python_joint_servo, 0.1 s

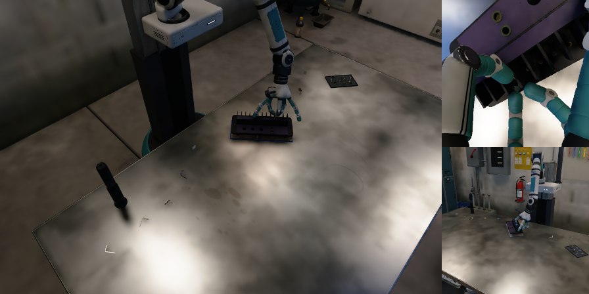R joints -18 55 98 -58 29 -59, 631 78 59, 27 -35 -90, -57 69 -44, 20, tips 0 -17 133, 100 -36 138, 11 15 132, -11 15 132, -96 -31 141. Torso joints 755. Base. Camera 1128 -772 973, -46 46 -76, 71 70 -1
arm.servo_j([-0.319, 0.966, 1.718, -1.014, 0.512, -1.028])
arm.gripper.move(0.020)
arm.move_thumb(0.000, -0.017, 0.133)
arm.move_index(0.100, -0.036, 0.138)
arm.move_middle(0.011, 0.015, 0.132)
arm.move_ring(-0.011, 0.015, 0.132)
arm.move_little(-0.096, -0.031, 0.141)
torso.move(0.755)
base.move(0.000, 0.000, 0.000)

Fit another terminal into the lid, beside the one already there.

arm.servo_j([-0.352, 0.980, 1.732, -1.193, 0.565, -0.830])
arm.gripper.move(0.025)
arm.move_thumb(0.000, -0.021, 0.133)
arm.move_index(0.100, -0.036, 0.137)
arm.move_middle(0.013, 0.018, 0.132)
arm.move_ring(-0.013, 0.018, 0.132)
